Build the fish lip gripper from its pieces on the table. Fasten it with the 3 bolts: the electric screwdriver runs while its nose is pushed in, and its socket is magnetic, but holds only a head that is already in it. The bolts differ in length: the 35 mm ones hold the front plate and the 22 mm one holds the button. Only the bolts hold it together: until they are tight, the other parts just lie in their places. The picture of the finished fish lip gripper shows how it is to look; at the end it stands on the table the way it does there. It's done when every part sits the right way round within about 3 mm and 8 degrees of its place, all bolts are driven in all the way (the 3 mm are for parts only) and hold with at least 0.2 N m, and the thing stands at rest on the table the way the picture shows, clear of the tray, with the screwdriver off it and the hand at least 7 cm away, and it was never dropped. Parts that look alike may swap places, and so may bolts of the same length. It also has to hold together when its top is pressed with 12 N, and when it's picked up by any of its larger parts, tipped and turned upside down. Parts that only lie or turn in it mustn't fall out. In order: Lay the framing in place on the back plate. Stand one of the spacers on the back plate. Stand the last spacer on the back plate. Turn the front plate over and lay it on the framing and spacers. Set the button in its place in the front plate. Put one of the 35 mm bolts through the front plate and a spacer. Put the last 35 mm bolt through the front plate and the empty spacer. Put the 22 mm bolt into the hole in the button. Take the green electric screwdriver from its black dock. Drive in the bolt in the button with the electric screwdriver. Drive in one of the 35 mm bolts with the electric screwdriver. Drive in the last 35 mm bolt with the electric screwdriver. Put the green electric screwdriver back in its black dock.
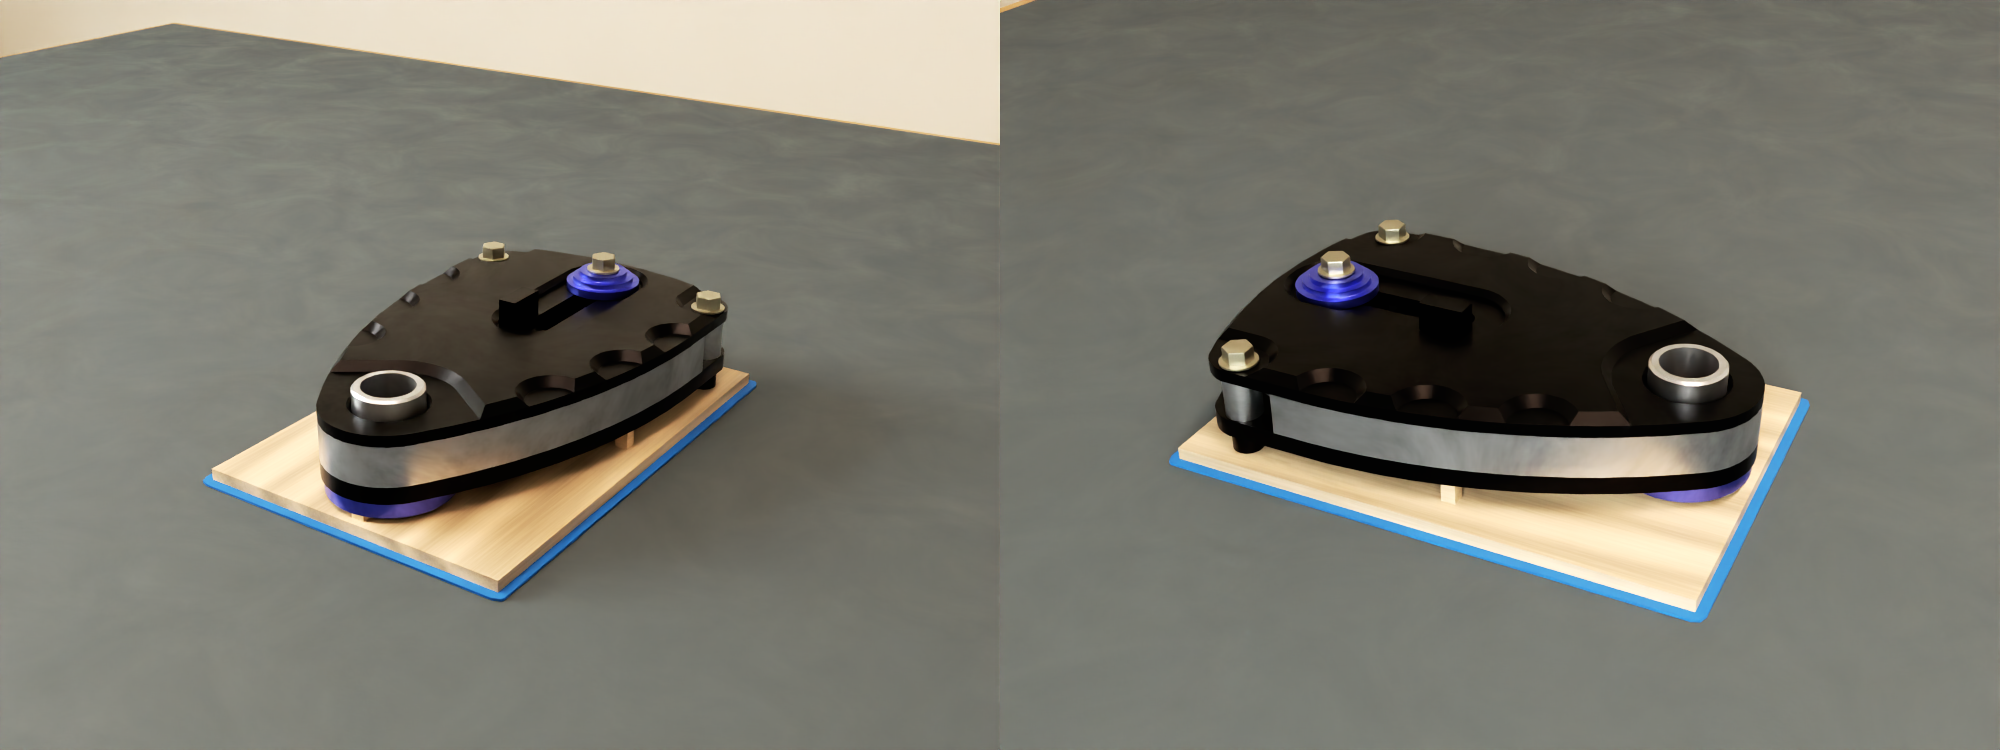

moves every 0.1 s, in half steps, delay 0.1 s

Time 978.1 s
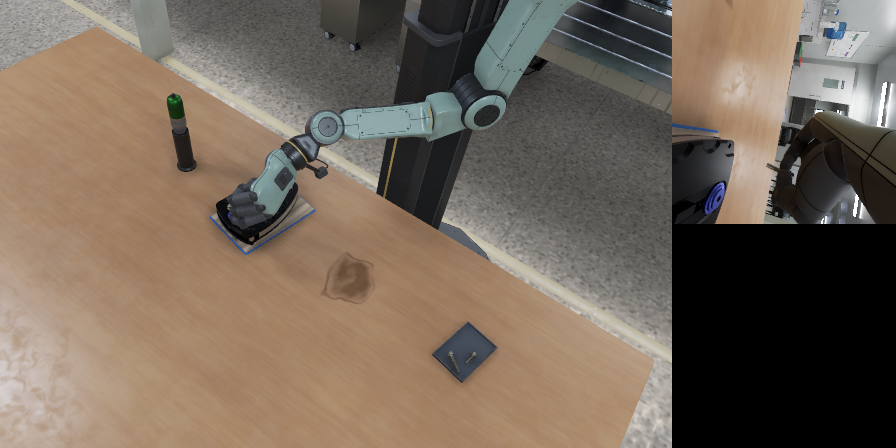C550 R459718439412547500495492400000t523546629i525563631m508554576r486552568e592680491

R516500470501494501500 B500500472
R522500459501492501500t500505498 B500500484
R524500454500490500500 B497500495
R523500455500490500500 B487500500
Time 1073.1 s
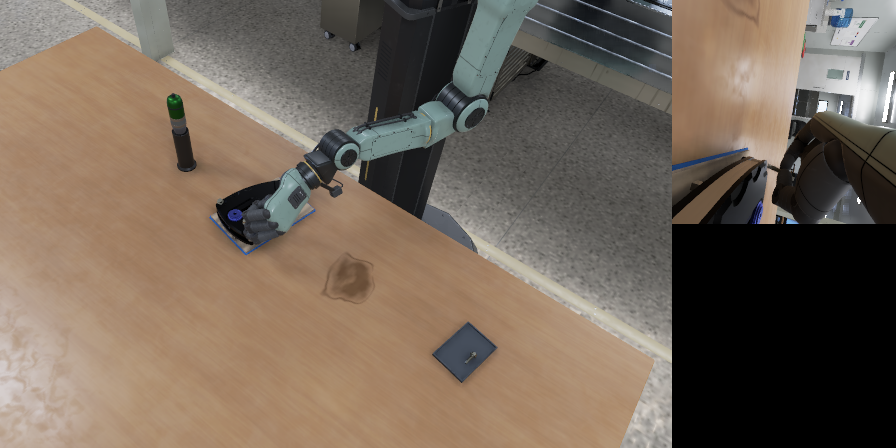C550 R468730435413549501494492401000t522546629i525564631m509554576r486552567e591699511

R500500500500476500500
R499500501500478500500
R499500501501482501500
R500500500500486500500
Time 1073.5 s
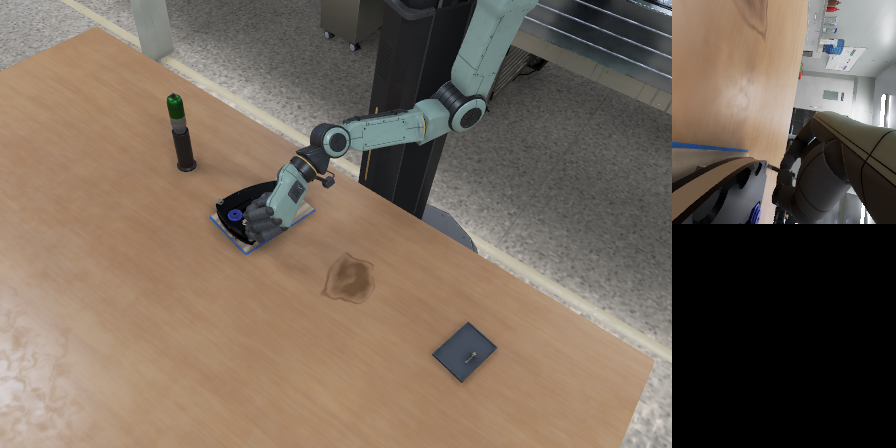C550 R468730435414549487511492401000t522546629i525564631m509554576r486552567e589699511

R500498500500492500500
R499498501500496500500
R500500500
hold
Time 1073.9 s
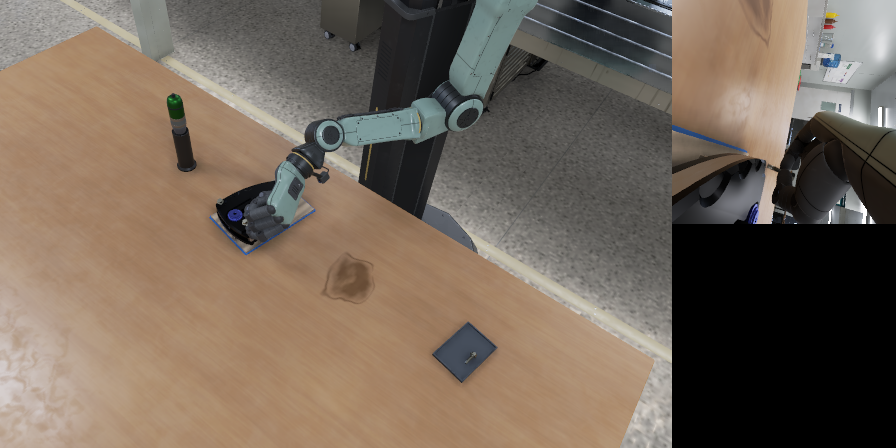C550 R469730434415548481517492402000t522546629i525564631m509554576r486552567e588699511

hold
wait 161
R500500500501500499500
R500502500503500494500
R499504499504498493500
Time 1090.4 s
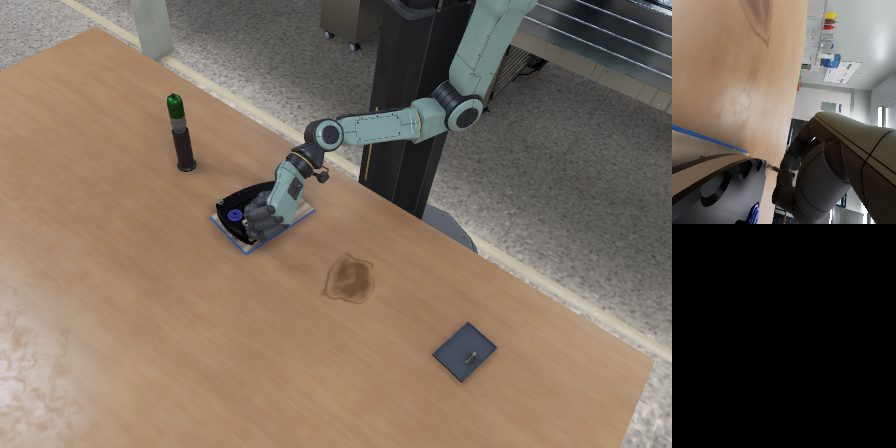C550 R469730434415549482516492402000t522546629i525564631m509554576r486552567e588699511

R499504501504498493500
R499504501
R500502500501500501500
R500502500500500506500
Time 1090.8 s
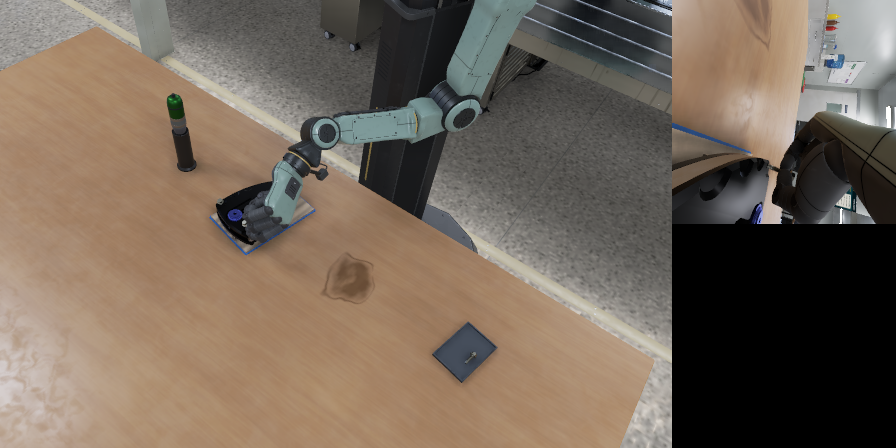C550 R468732434417553482517494402000t522546629i525564631m509554576r486552567e587699510

R500502500498500510500
R501502499497500514500
R504504501496500516500
R506504503497500517500
